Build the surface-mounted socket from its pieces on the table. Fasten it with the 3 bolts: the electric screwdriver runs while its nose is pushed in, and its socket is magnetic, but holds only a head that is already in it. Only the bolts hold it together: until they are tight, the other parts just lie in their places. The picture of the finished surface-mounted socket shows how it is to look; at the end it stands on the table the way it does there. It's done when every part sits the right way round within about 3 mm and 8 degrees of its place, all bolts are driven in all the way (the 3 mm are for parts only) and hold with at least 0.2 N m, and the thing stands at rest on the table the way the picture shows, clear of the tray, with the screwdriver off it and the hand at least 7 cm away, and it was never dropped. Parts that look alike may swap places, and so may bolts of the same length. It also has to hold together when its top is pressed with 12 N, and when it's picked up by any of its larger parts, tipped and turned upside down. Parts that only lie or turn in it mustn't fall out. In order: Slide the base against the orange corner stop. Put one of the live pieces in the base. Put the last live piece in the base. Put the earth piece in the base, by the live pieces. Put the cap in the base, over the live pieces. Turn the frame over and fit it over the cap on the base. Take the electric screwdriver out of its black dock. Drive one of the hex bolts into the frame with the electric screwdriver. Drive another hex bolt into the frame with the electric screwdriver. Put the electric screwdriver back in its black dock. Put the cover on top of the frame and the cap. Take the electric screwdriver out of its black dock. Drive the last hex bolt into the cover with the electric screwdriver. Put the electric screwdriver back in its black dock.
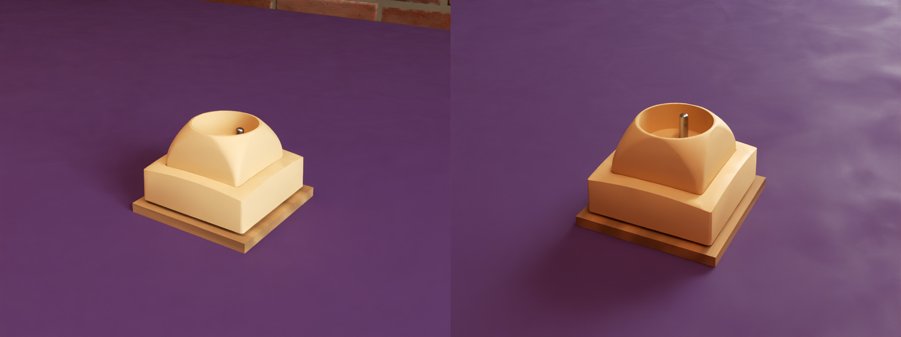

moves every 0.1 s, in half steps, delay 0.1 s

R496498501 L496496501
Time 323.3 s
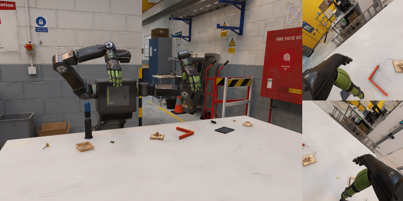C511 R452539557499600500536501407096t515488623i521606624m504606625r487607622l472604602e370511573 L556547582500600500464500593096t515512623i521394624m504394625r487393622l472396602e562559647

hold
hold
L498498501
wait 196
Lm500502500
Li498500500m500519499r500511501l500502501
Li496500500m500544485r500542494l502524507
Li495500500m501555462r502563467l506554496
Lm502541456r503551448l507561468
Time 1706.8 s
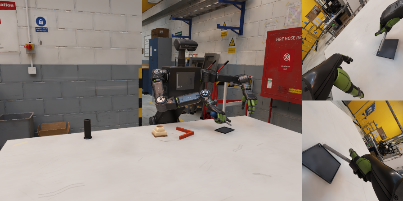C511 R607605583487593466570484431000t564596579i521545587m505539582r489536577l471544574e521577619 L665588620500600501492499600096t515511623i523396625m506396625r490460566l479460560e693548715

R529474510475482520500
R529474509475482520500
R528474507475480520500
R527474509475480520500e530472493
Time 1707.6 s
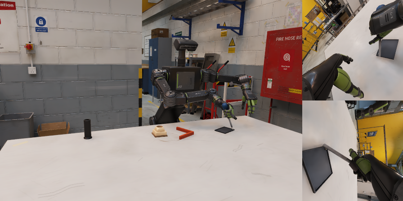C511 R620595585476567430591490460000t565596579i521545587m505539582r489536577l471544574e534567617 L665588620500600501492499600096t515511623i523396625m506396625r490460566l479460560e692548715

R524474508475480520500
R522476509477480519500
R524474508477480519500
R524476508477482519500
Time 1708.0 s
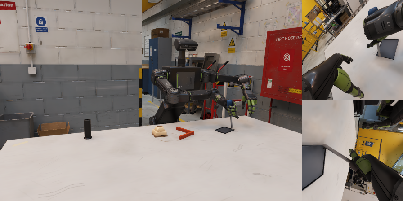C511 R626590586479549416597498475000t565596579i521545587m505539582r489536577l471544574e538563617 L665588620500600501492499600096t515511623i523396625m506396625r490460566l479460560e692548715

R524476506477482519500e521472499
R522478509479482518500
R517480506482486515500
R512486504487490511500
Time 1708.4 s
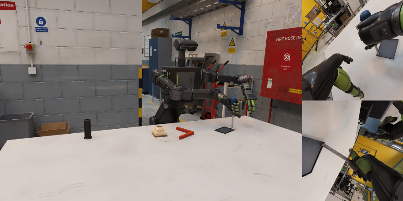C511 R632585587485531406599509487000t565596579i521545587m505539582r489536577l471544574e542558617 L665588620500600501492499600096t515511623i523396625m506396625r490460566l479460560e692548714

R506490504493494505500
hold
R498496501
hold
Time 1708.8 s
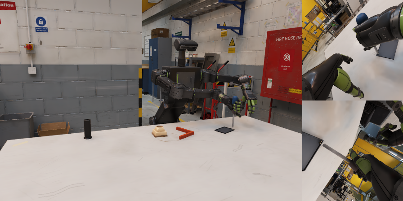C511 R633583588487526404599513490000t565596579i521545587m505539582r489536577l471544574e543557617 L665588620500600501492499600096t515511623i523396625m506396625r490460566l479460560e692548714

hold
hold
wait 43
R497500503
R497506503501498502500
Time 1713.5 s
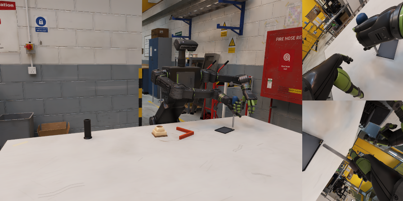C511 R633583587487526404599512490000t565596579i521545587m505539582r489536577l471544574e543557617 L665588620500600501492499600096t515511623i523396625m506396625r490460566l479460560e692548714

R498510505
R497508503
R496504501
R498502501
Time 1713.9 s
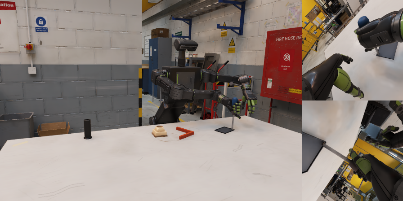C511 R633586588488526404599513491000t565596579i521545587m505539582r489536577l471544574e543558617 L665588620500600501492499600096t515511623i523396625m506396625r490460566l479460560e692548714

R498500501
R499500503
hold
hold
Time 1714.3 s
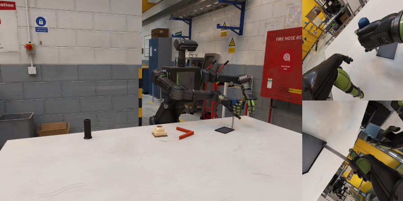C511 R633586588488526404599513491000t565596579i521545587m505539582r489536577l471544574e543558617 L665588620500600501492499600096t515511623i523396625m506396625r490460566l479460560e692548714

hold
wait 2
R496498501
R497500499502494499500
R497500499502486499500
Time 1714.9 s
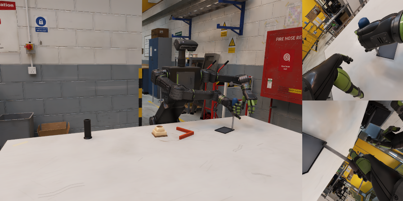C511 R633586588489526404599513492000t565596579i521545587m505539582r489536577l471544574e542558617 L665588620500600501492499600096t515511623i523396625m506396625r490460566l479460560e692548714

R495498498500484500500
R495498498500484500500
R502498499500488500500
R504498500
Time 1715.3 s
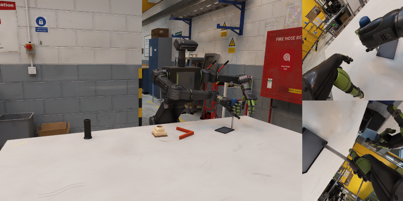C511 R634586587499527404599513503000t564596579i521545587m505539582r489536577l471544574e537558615 L665588620500600501492499600096t515511623i523396625m506396625r490460566l479460560e692548714

R507498502
R506498500
Re507494502
R499498498
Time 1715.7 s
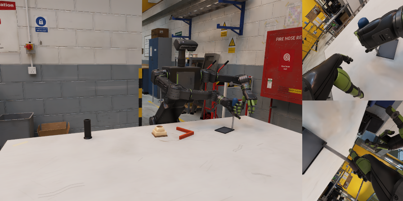C511 R635587587501527404599514504000t565596579i521544587m505539582r489536577l471544574e538557615 L665588620500600501492499600096t515511623i523396625m506396625r490460566l479460560e692548714

hold
hold
R496496501
R496492501
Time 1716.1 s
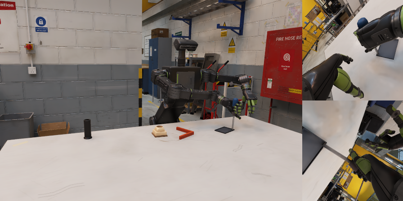C511 R635587587501527404599514504000t565596579i521544587m505539582r489536577l471544574e538557615 L665588620500600501492499600096t515511623i523396625m506396625r490460566l479460560e692548714

R496490501
R496486501
R496488500501502497500
R492490496503504497500
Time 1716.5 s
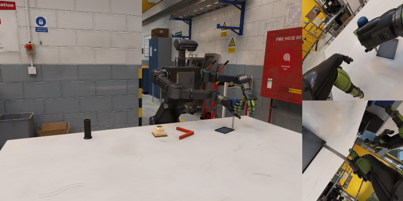C511 R635585587501527404599513504000t565596579i521544587m505539582r489536577l471544574e538556615 L665588620500600501492499600096t515511623i523396625m506396625r490460566l479460560e692548715

R486494492508508493500
R482496485515512488500
R476504481520516486500
R472508481523518483500
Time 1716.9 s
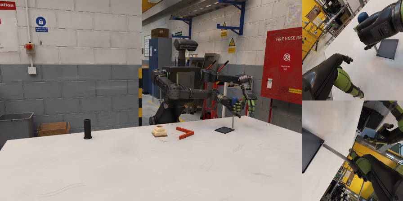C511 R632585584496534406600507498000t565596579i521544587m505539582r489536577l471544574e536558614 L665588620500600501492499600096t515511623i523396625m506396625r490460566l479460560e692548715

R470512481525520482500
R470512481525520482500
R467514485523520483500
R465514485523520483500
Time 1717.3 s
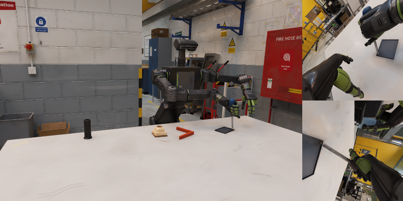C511 R626589580488551415599496483000t565596579i521544587m505539582r489536577l471544574e532562614 L665588620500600501492499600096t515511623i523396625m506396625r490460566l479460560e692548715

R468516488525520482500e482514498
R468518488525522482500
R469520492523520483500
R470520494523520483500
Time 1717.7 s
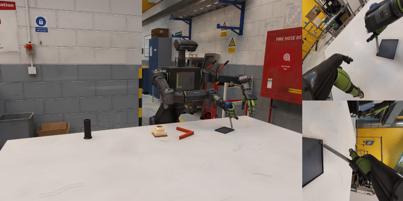C511 R619595578483568428593488467000t565596579i521544587m505539582r489536577l471544574e527566614 L665588620500600501492499600096t515511623i523396625m506396625r490460566l479460560e693548715

R471522496525520482500
R472522500525520482500
R470524500523520481500
R473526502523520481500
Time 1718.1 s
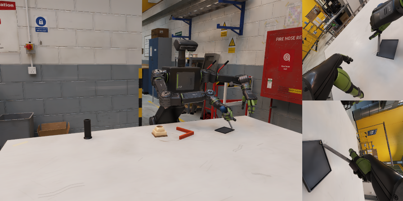C511 R613601577484582444585483451000t565596579i521544587m505539582r489536577l471544574e523572616 L665588620500600501492499600096t515511623i523396625m506396625r490460566l479460560e693548715

R474526503525520482500
R475526507525520482500
R476526511523520483500e485518510
R479526512523520483500
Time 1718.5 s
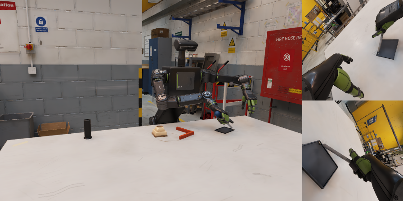C511 R608608579489592462574483435000t565596579i521544587m505539582r489536577l471544574e518577618 L665588620500600501492499600096t515511623i523396625m506396625r490460566l479460560e692548715

R480526514523520483500
R482526515523520483500
R485524512519516487500
R489522510514512491500
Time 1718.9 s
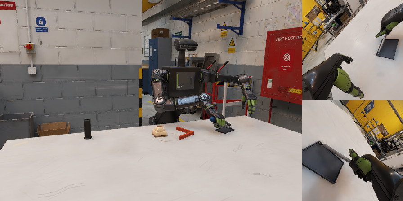C511 R605614582496598480561486422000t565596579i521544587m505539582r489536577l471544574e515582621 L665588620500600501492499600096t515511623i523396625m506396625r490460566l479460560e693548715

R492516507509508495500
R496508501
R498502501501500497500
hold
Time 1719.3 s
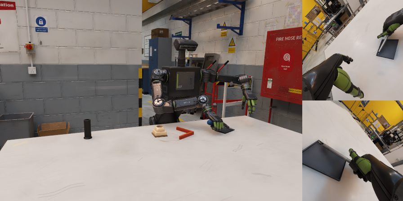C511 R604618583499599485557488419000t565596579i521544587m505539582r489536577l471544574e514584622 L665588620500600501492499600096t515511623i523396625m506396625r490460566l479460560e693548715

R496496501500500500500
hold
hold
hold
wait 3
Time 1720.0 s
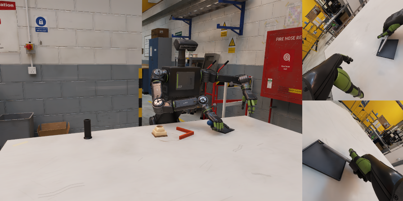C511 R604618584499599485558488419000t565596579i521544587m505539582r489536577l471544574e514584622 L665588620500600501492499600096t515511623i523396625m506396625r490460566l479460560e693548715

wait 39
R499498503
R501500502
R501502502
R501502502
R503500501
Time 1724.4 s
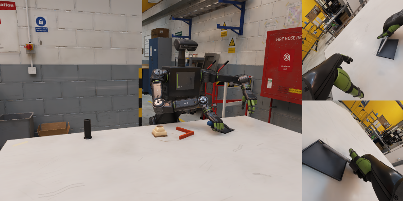C511 R604619584499599485557488419000t565596579i521544587m505539582r489536577l471544574e514584622 L665588620500600501492499600096t515511623i523396625m506396625r490460566l479460560e693548715

R507498502
R508496504
R506496504
R504498505
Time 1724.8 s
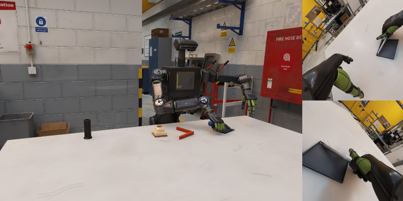C511 R606619584500599486557488419000t565596579i521544587m505539582r489536577l471544574e516584623 L665588620500600501492499600096t515511623i523396625m506396625r490460566l479460560e692548715

R502498506
R505498507
R507500506
R507500506
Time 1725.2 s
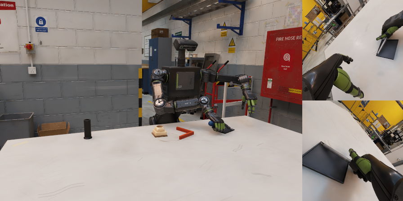C511 R606620584500599486557488419000t565596579i521544587m505539582r489536577l471544574e517585623 L664588620500600501492499600096t515511623i523396625m506396625r490460566l479460560e692548715

R505500507
R505500509
R505502509
R507502508
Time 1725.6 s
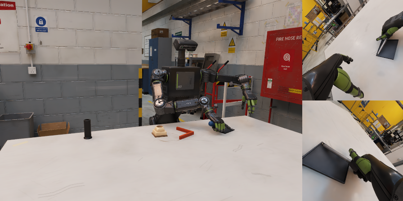C511 R607620585501599486558488419000t565596579i521544587m505539582r489536577l471544574e517585623 L665588620500600501492499600096t515511623i523396625m506396625r490460566l479460560e692548715

hold
hold
Rm500500493
R498494501
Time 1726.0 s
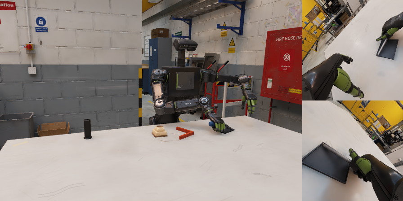C511 R607620585501599486558488419000t565596579i521544587m505539582r489536577l471544574e517585623 L665588620500600501492499600096t515511623i523396625m506396625r490460566l479460560e692548715

R493486498
R489482498
R484478497
R478476498e486486490
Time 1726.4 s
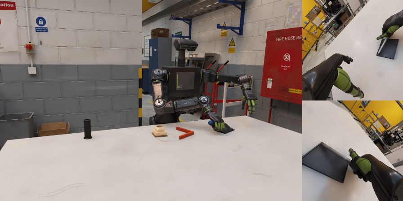C511 R605618585500599485558488419000t565596579i521544587m505539582r489536577l471544574e515584622 L665588620500600501492499600096t515511623i523396625m506396625r490460566l479460560e693548715

R477472496
R479466491
R482464487
R488474492
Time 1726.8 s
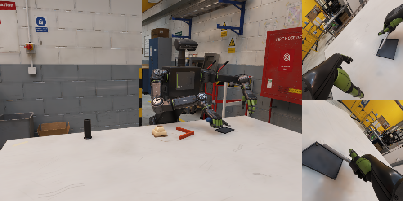C511 R601612583499599485557488419000t565596579i521544587m505539582r489536577l471544574e512581620 L665588620500600501492499600096t515511623i523396625m506396625r490460566l479460560e693548715

R495488498
hold
hold
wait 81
R499496503498500501500
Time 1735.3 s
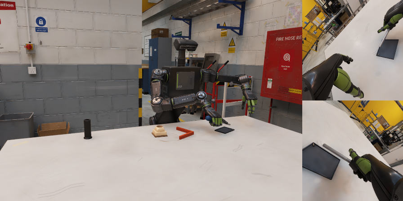C511 R601611582499599485557488419000t565596579i521544587m505539582r489536577l471544574e512580620 L665588620500600501492499600096t515511623i523396625m506396625r490460566l479460560e693548715

R503492503495498504500
R510486505492494507500
R517480505485488512500
R524476506478484517500
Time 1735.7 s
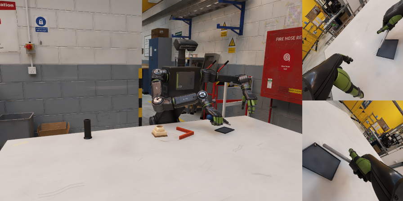C511 R603609583495598479562486423000t565596579i521544587m505539582r489536577l471544574e514579619 L665588620500600501492499600096t515511623i523396625m506396625r490460566l479460560e692548715

R529474510477482519500
R529474510475480520500
R529474510475480520500
R528474511475482520500
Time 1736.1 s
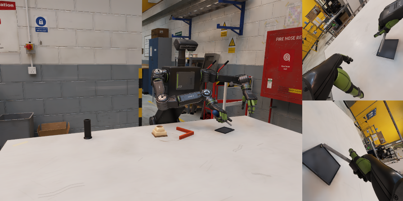C511 R609604584485590460575484435000t565596579i521544587m505539582r489536577l471544574e522575618 L665588620500600501492499600096t515511623i523396625m506396625r490460566l479460560e693548715

R528474511475482520500
R528476511476480522500e533472492
R527474509476480522500
R527474509475480520500
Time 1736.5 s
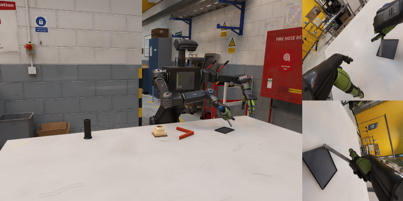C511 R615599585478578441585486450000t565596579i521544587m505539582r489536577l471544574e529569616 L665588620500600501492499600096t515511623i523396625m506396625r490460566l479460560e693548715

R528474511477480519500
R528476511477482519500
R528474511475482520500
R525476510475480520500
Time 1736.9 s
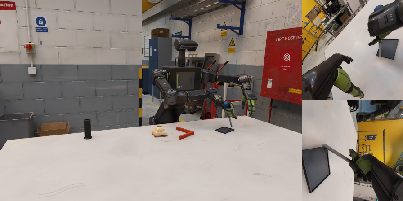C511 R622593586477562425593492465000t565596579i521544587m505539582r489536577l471544574e535565616 L665588620500600501492499600096t515511623i523396625m506396625r490460566l479460560e693548714

R527476509477480519500
R527476509477480519500
R527476509477480519500e524470502
R524476508477482519500
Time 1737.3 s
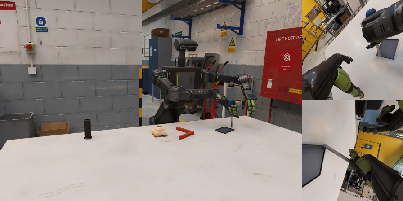C511 R628588587481544412598502480000t565596579i521544587m505539582r489536577l471544574e540559616 L665588620500600501492499600096t515511623i523396625m506396625r490460566l479460560e692548714

R522478509477482519500
R518482508480484516500
R512484504485488512500
R508488504492492507500
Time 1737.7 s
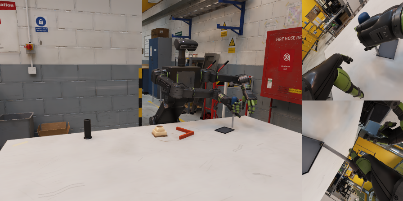C511 R633584588487528405599512490000t565596579i521544587m505539582r489536577l471544574e543555617 L665588620500600501492499600096t515511623i523396625m506396625r490460566l479460560e692547715

R503492501497496503500
R498496501
hold
hold
hold
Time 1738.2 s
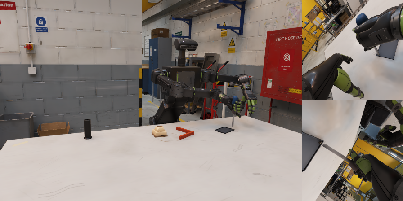C511 R634583588488526404599513491000t565596579i521544587m505539582r489536577l471544574e543555617 L665588620500600501492499600096t515511623i523396625m506396625r490460566l479460560e692547714

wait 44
R497500503
R495506504
R495510504
R496506501
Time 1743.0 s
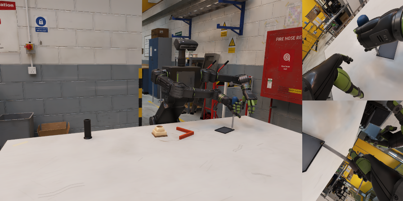C511 R633585588488526404599513491000t565596579i521544587m505539582r489536577l471544574e543556617 L665588620500600501492499600096t515511623i523396625m506396625r490460566l479460560e692547715

R498502501
R498502501
hold
R496500501
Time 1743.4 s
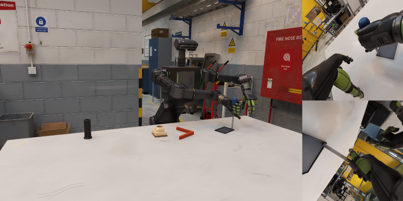C511 R633586588488526404599513491000t565596579i521544587m505539581r489536577l471544574e543556617 L665588620500600501492499600096t515511623i523396625m506396625r490460566l479460560e692547715

hold
hold
hold
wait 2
R498498501
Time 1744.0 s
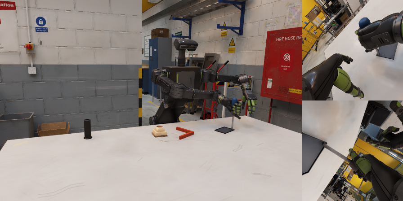C511 R633586588488526404599513491000t565596579i521544587m505539581r489536577l471544574e543556617 L665588620500600501492499600096t515511623i523396625m506396625r490460566l479460560e692547714

R498498501500496500500
R500500500500488500500
R504500499500478500500
R504500499500472500500
